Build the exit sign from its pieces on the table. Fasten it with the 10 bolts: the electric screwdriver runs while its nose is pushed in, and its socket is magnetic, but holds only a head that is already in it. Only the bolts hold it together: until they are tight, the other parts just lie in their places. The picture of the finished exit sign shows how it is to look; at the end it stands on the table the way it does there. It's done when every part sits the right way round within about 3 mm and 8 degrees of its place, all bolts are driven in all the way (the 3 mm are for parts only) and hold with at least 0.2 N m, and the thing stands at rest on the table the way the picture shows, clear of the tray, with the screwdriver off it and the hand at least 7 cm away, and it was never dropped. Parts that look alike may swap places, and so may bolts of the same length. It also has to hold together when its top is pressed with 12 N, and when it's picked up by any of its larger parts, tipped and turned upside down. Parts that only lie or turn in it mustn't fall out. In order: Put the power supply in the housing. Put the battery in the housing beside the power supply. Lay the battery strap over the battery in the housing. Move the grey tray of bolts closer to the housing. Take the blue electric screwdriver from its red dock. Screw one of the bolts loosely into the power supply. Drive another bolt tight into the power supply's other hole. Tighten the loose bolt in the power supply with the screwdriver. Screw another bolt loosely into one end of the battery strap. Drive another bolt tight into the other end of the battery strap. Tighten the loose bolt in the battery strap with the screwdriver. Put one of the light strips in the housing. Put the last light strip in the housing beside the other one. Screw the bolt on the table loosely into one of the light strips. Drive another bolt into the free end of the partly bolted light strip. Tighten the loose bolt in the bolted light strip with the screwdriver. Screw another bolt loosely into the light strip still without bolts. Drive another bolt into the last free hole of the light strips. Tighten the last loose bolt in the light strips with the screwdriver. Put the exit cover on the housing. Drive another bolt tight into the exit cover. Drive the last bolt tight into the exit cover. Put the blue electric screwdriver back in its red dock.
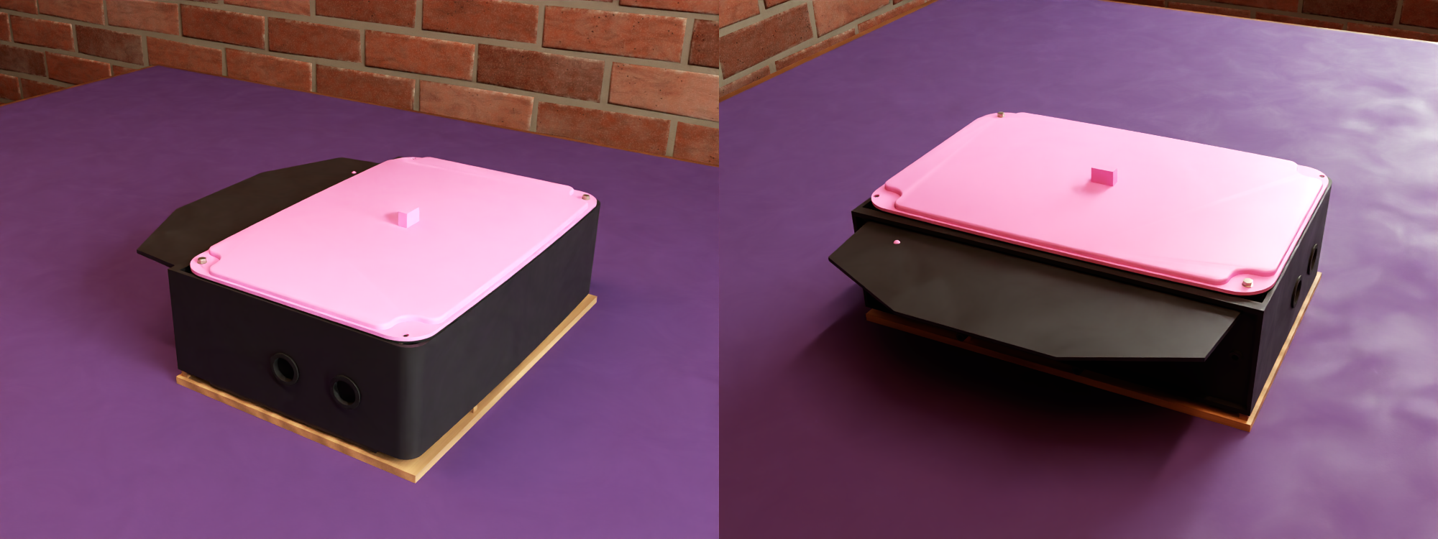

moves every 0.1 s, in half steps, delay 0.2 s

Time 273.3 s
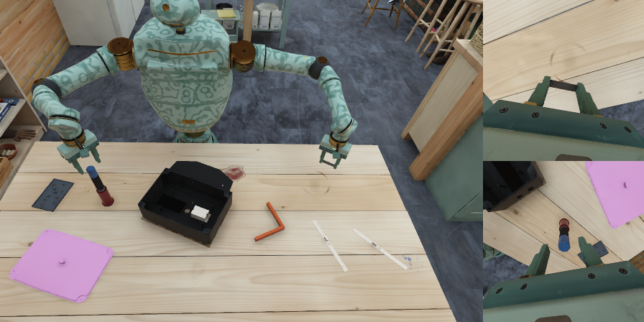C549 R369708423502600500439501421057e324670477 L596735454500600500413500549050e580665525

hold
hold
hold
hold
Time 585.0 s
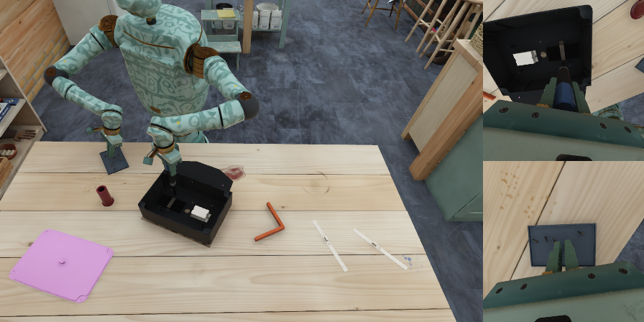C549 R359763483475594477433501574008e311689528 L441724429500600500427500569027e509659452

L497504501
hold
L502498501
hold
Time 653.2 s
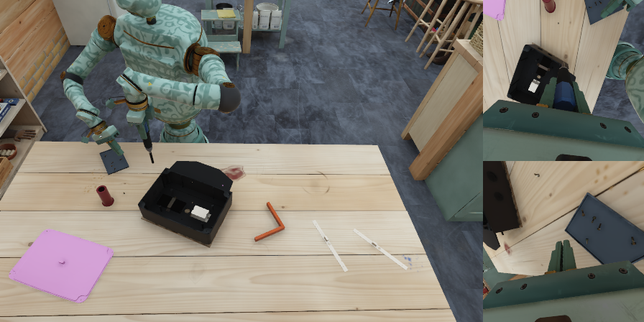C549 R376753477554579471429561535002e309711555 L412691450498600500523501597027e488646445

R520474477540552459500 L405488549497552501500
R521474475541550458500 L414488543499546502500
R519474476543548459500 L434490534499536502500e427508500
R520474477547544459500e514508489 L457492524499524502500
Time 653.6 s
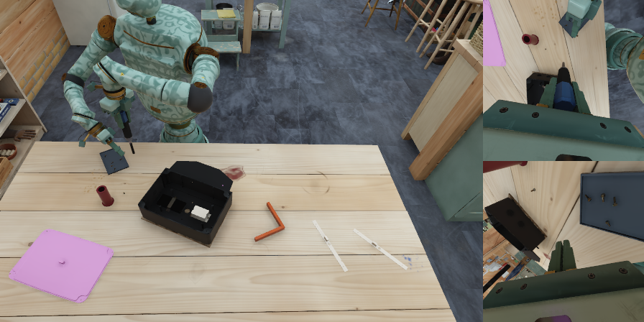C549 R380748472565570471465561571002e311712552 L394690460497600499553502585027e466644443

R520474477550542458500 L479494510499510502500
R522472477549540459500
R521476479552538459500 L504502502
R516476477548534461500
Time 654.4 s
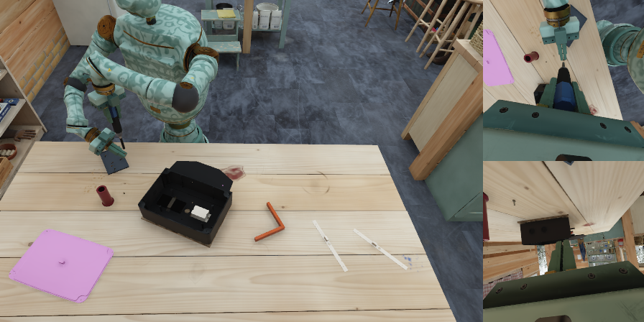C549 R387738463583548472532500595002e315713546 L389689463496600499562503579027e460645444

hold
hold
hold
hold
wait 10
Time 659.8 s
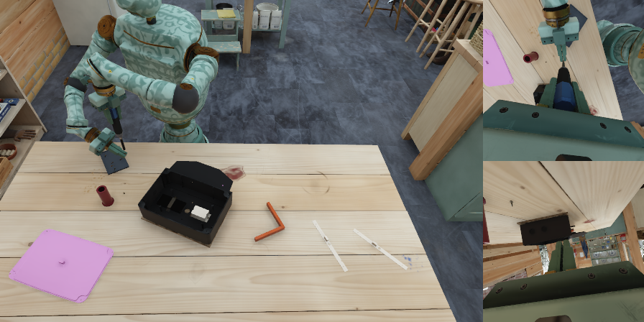C549 R387738463583548472532500595002e315713546 L388692463496600499562503579027e460648443

L500510500
L500504500
L500502500500506500500
L500500500500520500500e498518499
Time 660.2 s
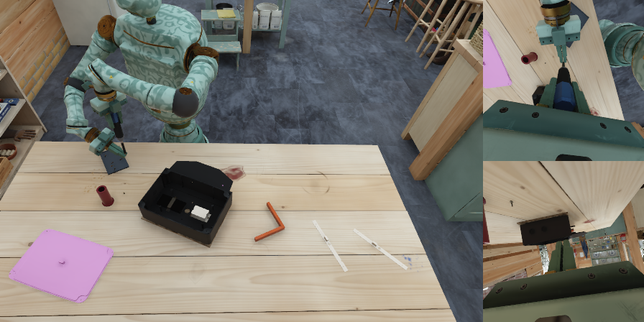C549 R387738463583548472532500595002e315713546 L388696462496600499562503579027e460650443

L500500500500532500500
L500500500500536500500
L501500498500536500500
L501498498497536501500
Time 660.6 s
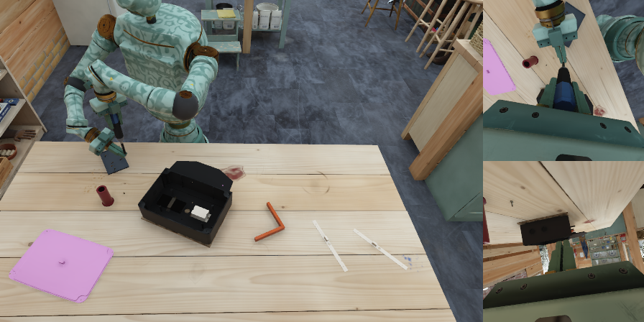C549 R387738463583548472532500595002e316712546 L388697462496600500577503564027e459654443

L501498498497536501500
L500498500497536501500
L500498500497526501500
L499498502500498500500
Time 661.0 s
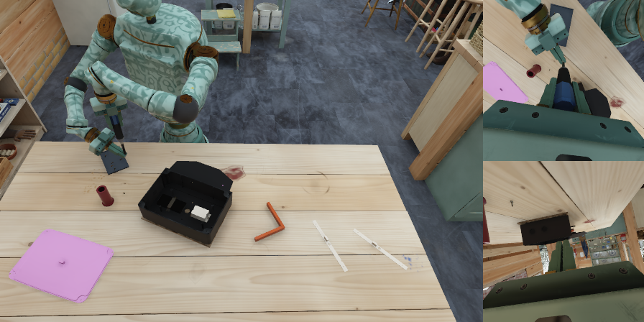C549 R387738463583548472532500595002e315712546 L388697462496600501590503544027e459657443

L499498502500480500500
hold
hold
hold
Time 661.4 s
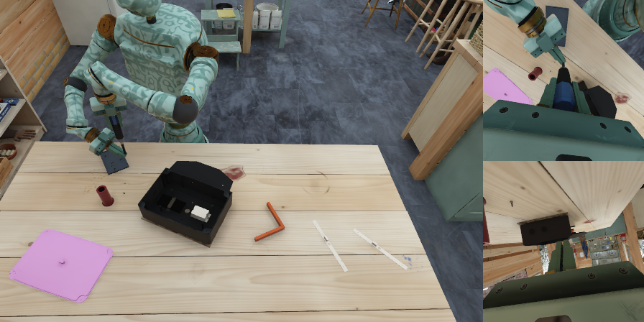C549 R387738463583548472532500595002e315712546 L388697462496600501590503544027e459656443

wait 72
R502498501500500500514
R502498501500500500507
hold
hold
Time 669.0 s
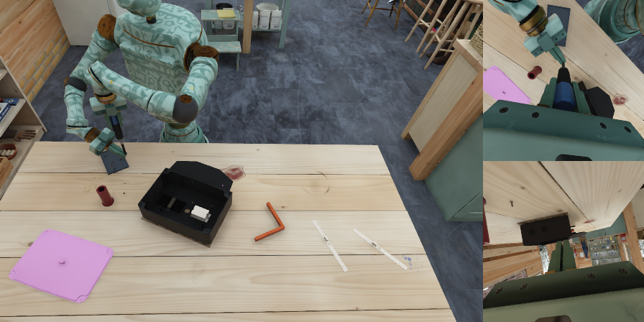C549 R387738463583548472532500595008e315712546 L388697462496600500589503545027e459656443

hold
hold
L502494501
L500486500
R495496502 L507480495500492500500
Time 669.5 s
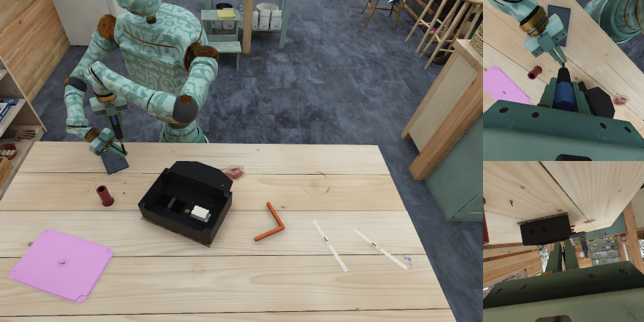C549 R387738463583548472532500595008e316712546 L388697462496600501589503545027e459656443

R483490507 L522484482500474500500
R469484514499500502500 L540492464500454500500e549492495
R452478521494496508500 L558504446502436501500
R433478532487488518500 L568512435502424501500
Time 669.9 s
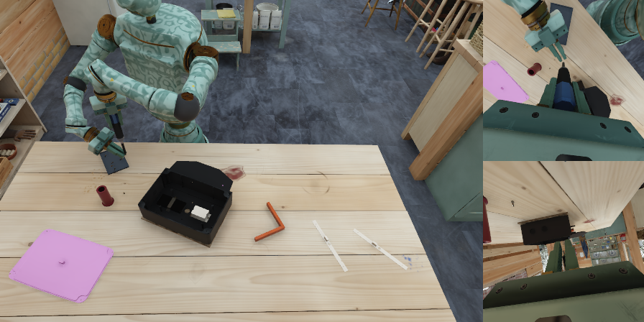C549 R384736464583549472532500595008e313711548 L392695458496600500579503561027e465654442

R417482546479480530500 L569514432500420500500
R407488557472472540504 L568514433500420500500
R404490560472468544500 L566516434503420499500
R406490556474464543500 L567516432503422499500
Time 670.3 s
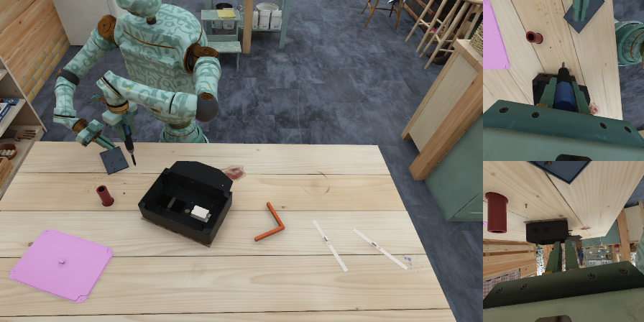C549 R369733472576559473521517596009e302703556 L405698444496600499538503592027e482653443

R404490555475462541500 L569516432501420498500
R405490558478460540503e471462546 L568516433501420498500
R406488559480458541500 L565518436501422498500
R405488558482456540500 L561526439501426498500
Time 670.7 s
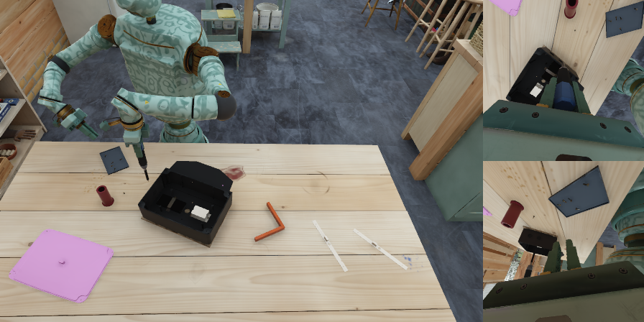C549 R346730486559578479482538591015e294694567 L422703427498600499470500596027e494653446

R404488555487454540500 L552544448500436500500
R402488554490452539504 L539558461500454500500
R405486553490452538500 L520558483501478498500
R404484555493450537500 L506544496
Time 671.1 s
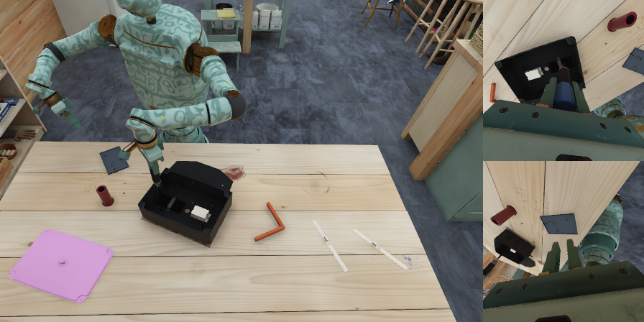C549 R325728499539591486442536573019e290685577 L434712415499600499429500571027e500656448

R402486559498450537500 L501520503500500500500
R404486560500450536504
R405486558501448534500
R412486552505452531500
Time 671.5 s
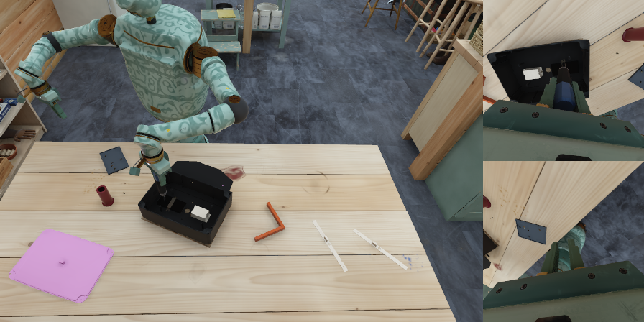C549 R304725511517598493412518544023e288677586 L435719414499600500427500568027e500659448

R428488542506462525500
R451492527505474516500
R477496515
R493498505501496503504
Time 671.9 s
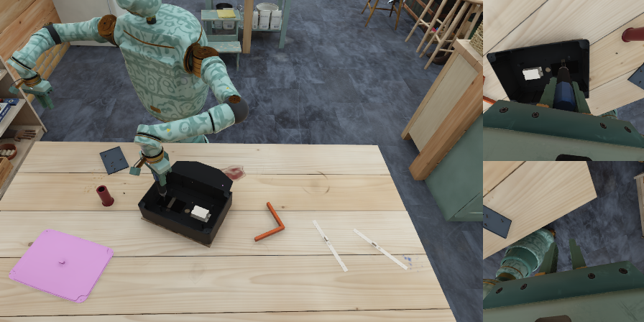C549 R289722520502600498402502519023e288673592 L435718414499600500427500568027e500659448

hold
R502500501500500500497
hold
hold
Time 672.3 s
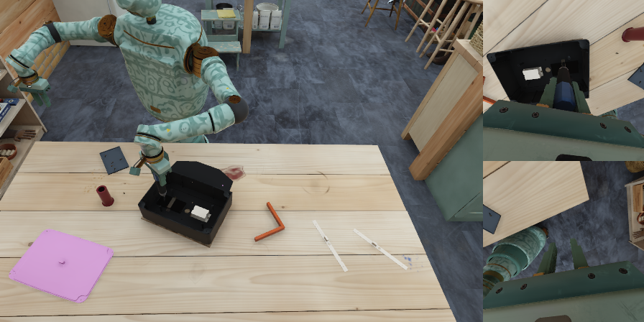C549 R287722521500600499401500515026e288673592 L435718414499600500427500569027e500659448

hold
hold
hold
hold
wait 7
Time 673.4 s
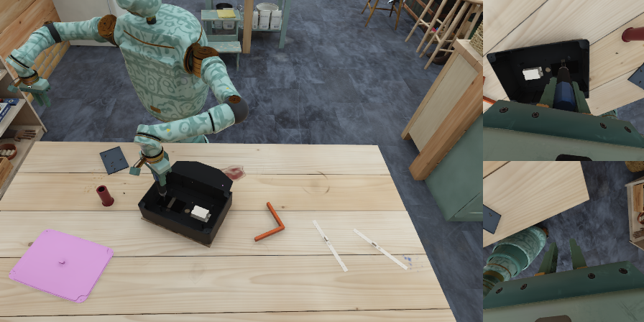C549 R288722521500600499401500516024e288673592 L435718414499600500427500569027e500659448

hold
hold
hold
hold
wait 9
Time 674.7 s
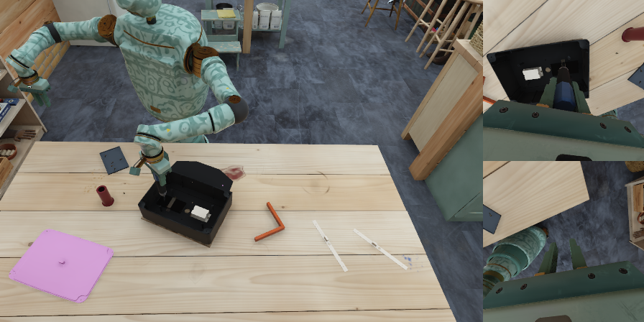C549 R288722521500600499401500516024e288673592 L435718414499600500427500569027e500659448

hold
hold
hold
hold
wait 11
